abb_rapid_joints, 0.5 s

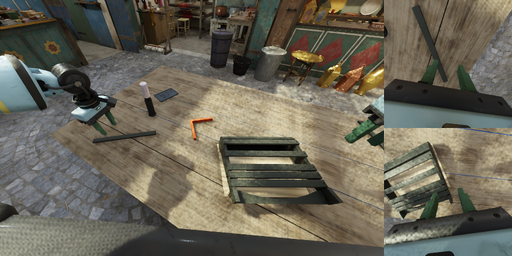R joints 98 74 -49 108 -88 113 -142, 433 -440 256, 0 0 -100, -9 -100 0, 46. L joints 140 58 -122 97 -80 75 110, 518 371 144, 0 -1 -100, -96 26 -1, 46. Torso joints 394. Base. Head 4 49. Camera 197 5 535, 66 5 -75, 7 -100 0
T_ROB_R: MoveAbsJ [97.8,74.4,-48.7,108.3,-88.2,112.5,-142.4], vmax, fine, tool0;
T_ROB_R: g_MoveTo 45.7;
T_ROB_L: MoveAbsJ [139.8,58.0,-122.3,97.3,-79.6,75.2,109.7], vmax, fine, tool0;
T_ROB_L: g_MoveTo 45.7;
Set_torso [394.2];
Set_base [0.0,0.0,0.0];
Set_head [4.1,48.8];

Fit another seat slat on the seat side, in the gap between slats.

T_ROB_R: MoveAbsJ [97.9,74.4,-48.7,108.3,-88.2,112.6,-142.4], vmax, fine, tool0;
T_ROB_L: MoveAbsJ [136.1,60.3,-121.9,80.9,-78.3,76.0,118.3], vmax, fine, tool0;
